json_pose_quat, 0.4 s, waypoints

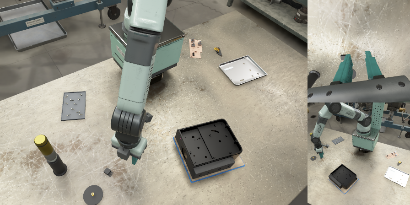R 393 -330 116, 0 0 -100, 86 51 0, 32. Camera 662 -489 829, -46 40 -80, 57 82 8
{"arm": {"position": [0.393, -0.330, 0.116], "rotation": [0.001, 0.494, 0.869, 0.001], "gripper": 0.032}}

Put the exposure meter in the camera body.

{"arm": {"position": [0.359, -0.407, 0.075], "rotation": [0.001, 0.557, 0.830, 0.002]}}
